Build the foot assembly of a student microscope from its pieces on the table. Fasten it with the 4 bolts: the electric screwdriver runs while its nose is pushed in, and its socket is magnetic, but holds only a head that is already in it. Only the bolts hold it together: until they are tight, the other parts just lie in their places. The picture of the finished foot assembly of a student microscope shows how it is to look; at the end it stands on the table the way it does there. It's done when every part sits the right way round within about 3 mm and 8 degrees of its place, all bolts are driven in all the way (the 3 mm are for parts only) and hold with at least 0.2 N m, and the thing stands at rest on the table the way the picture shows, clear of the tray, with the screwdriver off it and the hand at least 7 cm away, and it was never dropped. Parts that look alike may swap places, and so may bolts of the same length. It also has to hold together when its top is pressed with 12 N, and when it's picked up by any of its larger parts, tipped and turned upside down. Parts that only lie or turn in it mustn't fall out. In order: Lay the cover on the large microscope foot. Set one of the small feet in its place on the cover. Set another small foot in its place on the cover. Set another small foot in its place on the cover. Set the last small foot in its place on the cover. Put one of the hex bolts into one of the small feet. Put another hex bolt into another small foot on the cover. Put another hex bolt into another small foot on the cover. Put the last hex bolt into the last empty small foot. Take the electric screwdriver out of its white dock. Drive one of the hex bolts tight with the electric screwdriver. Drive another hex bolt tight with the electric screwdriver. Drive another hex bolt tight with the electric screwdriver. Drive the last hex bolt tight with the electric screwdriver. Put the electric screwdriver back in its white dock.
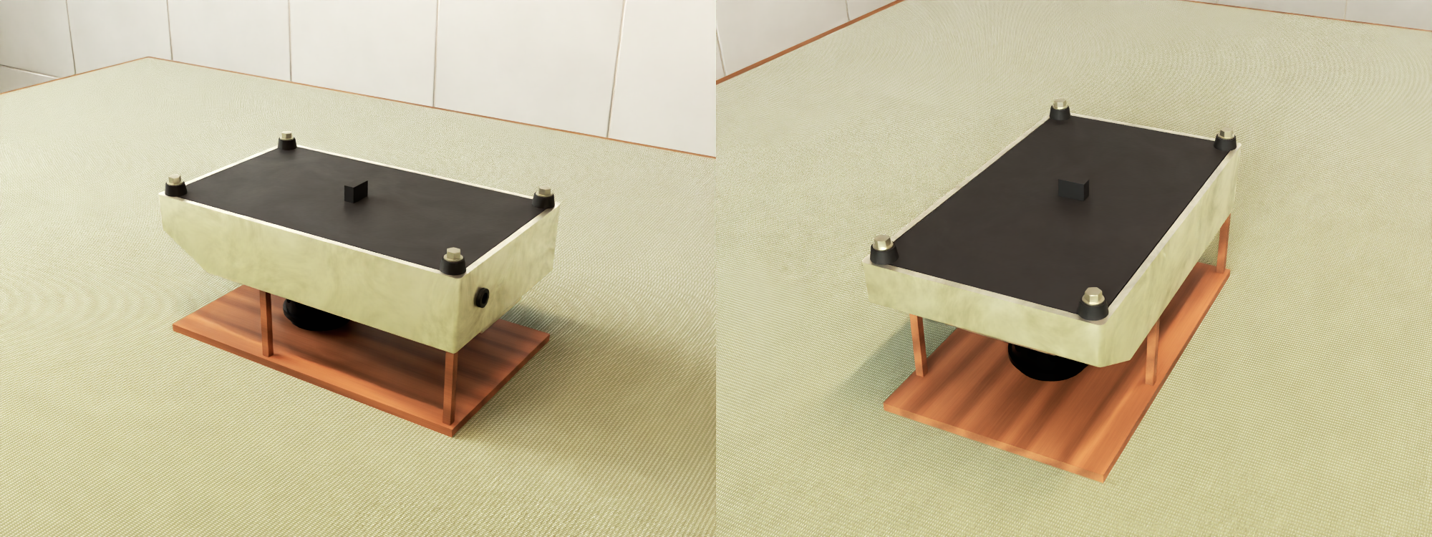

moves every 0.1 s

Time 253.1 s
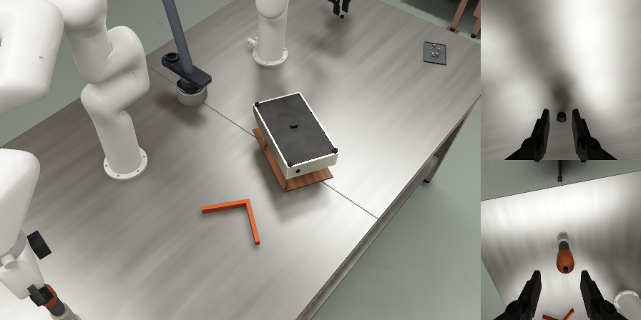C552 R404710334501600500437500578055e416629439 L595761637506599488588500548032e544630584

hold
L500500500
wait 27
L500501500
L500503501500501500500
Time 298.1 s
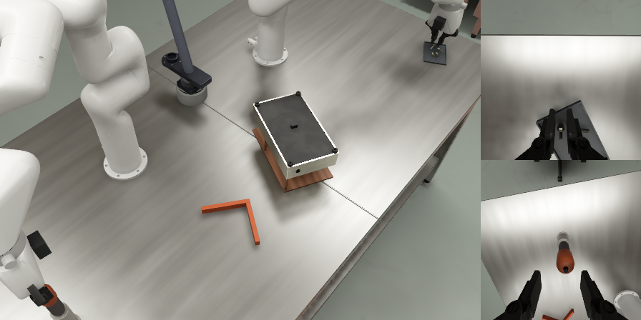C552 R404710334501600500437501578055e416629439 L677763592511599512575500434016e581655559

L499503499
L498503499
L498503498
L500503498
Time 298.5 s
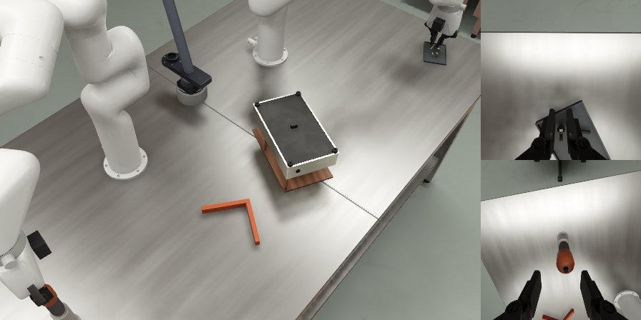C552 R404710334501600500437501578055e416629439 L677764592511599512575500434016e581655559

L500504499
hold
L500500500
hold
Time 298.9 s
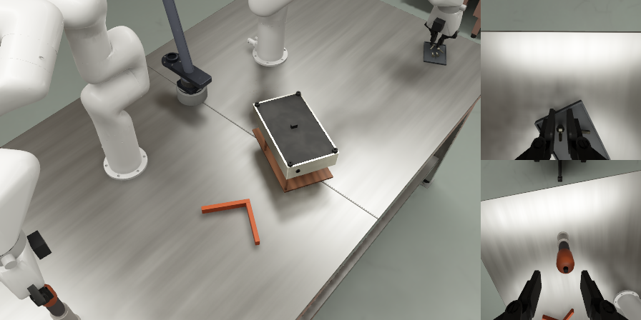C552 R404710334501600500437501578055e416629439 L677764592511599512575500434016e581655559

hold
hold
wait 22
L500500500500500500494
hold
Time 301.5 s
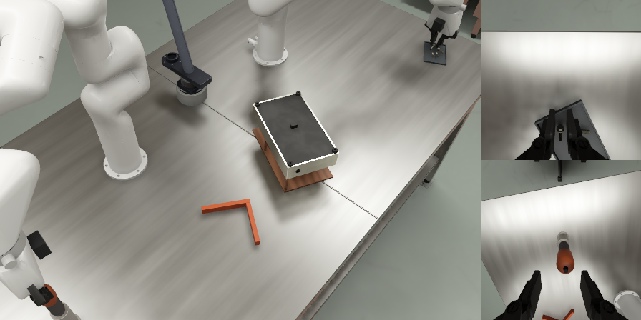C552 R404710334501600500437501578055e416629439 L677764592511599512575500434016e581655559

hold
L499501500500500500505
hold
L499500499
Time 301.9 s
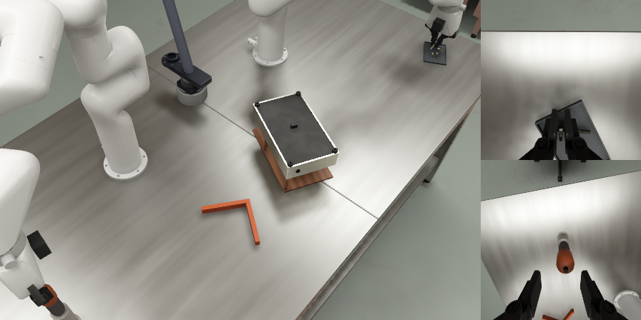C552 R404710334501600500437501578055e416629439 L677764592511599512575500434010e581655559

L499500498
L499500498
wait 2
L499500500500500500490
hold
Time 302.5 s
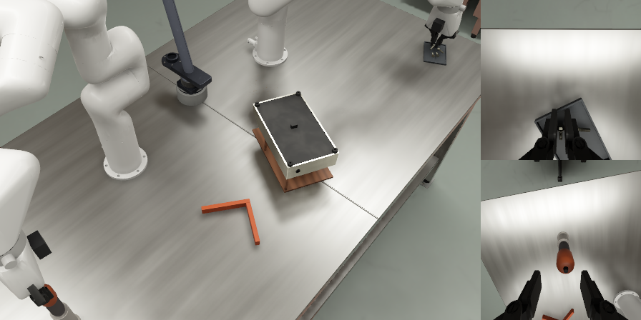C552 R404710334501600500437501578055e416629439 L676764591511599512575500434010e580655558

L500500500
hold
hold
hold
hold
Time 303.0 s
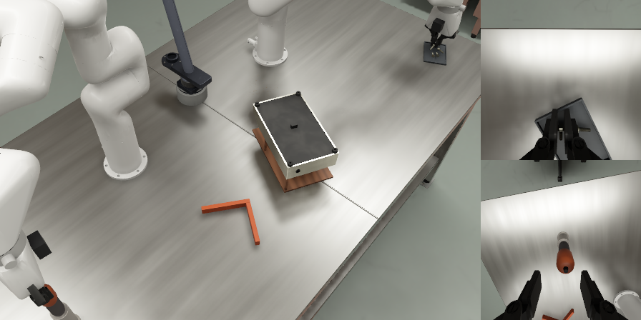C552 R404710334501600500437501578055e416629439 L676764591511599512575500434008e580655558

hold
hold
hold
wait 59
L500498500
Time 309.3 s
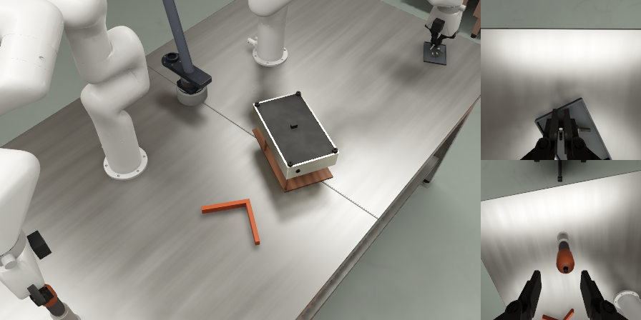C552 R404710334501600500437501578055e416629439 L676764591511599512575500434007e580655558

L500494500
L499486496
L499478490500501500500
L497474476500504500500
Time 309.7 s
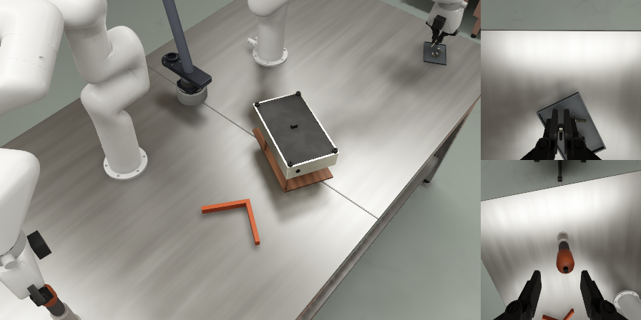C552 R404710334501600500437501578055e416629439 L676759589511599512575499434008e578652558

L492477462500508500500
L487482452500514500500
L483484450501521501500
L482485455501525501500
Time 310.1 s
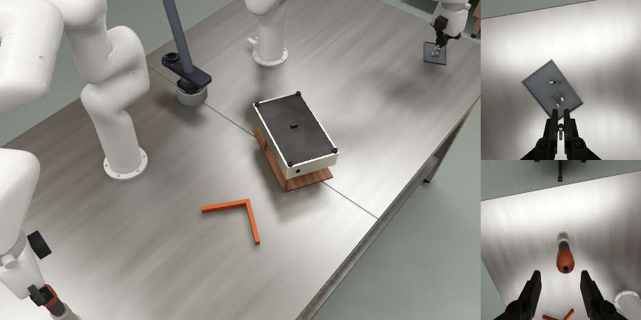C552 R404710334501600500437501578055e416629439 L671750572513599510560500420008e568645555

L480488457500528501500
L481489462500529500500
L480489464499529500500
L479490466499530500500
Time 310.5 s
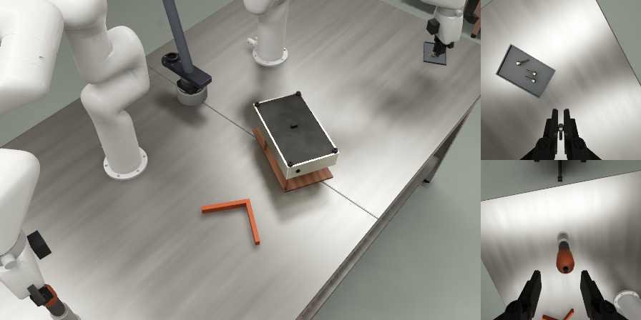C552 R404710334501600500437501578055e416629439 L663745555516599504523500403008e559638558

L477492466500530500500
L477492467500529500500
L475492467500529501500
L475491470500529500500
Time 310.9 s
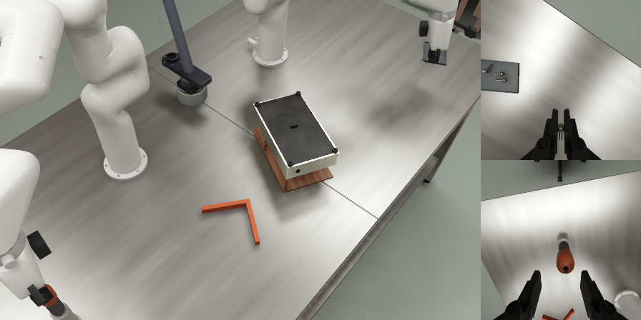C552 R404710334501600500437501578055e416629439 L653742541516599497479500402008e552634562

L473491469499529498500
L472492470498529496500
L473492471496529495500
L474494474494528494500
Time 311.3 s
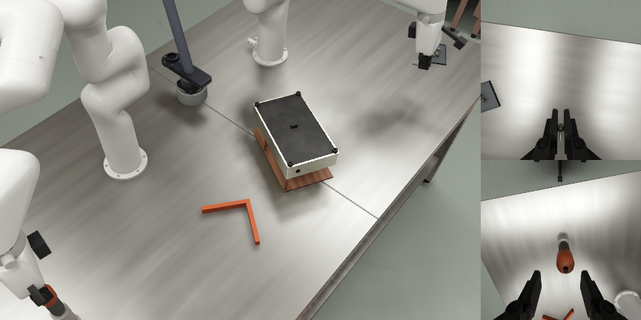C552 R404710334501600500437501578055e416629439 L642738528518598487440500420008e543630567

L472493475491527492500
L473493478489525491500
L472492478488526491500
L471492479487526492500
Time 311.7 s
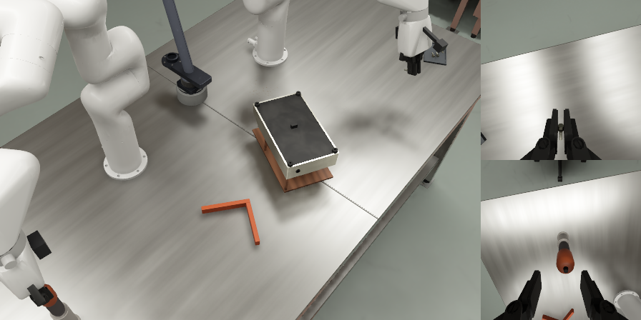C552 R404710334501600500437501578055e416629439 L630735518520592465414500449008e535628573

L471492479486526494500
L470492480485526496500
L470491480485526497500
L469491482485526498500
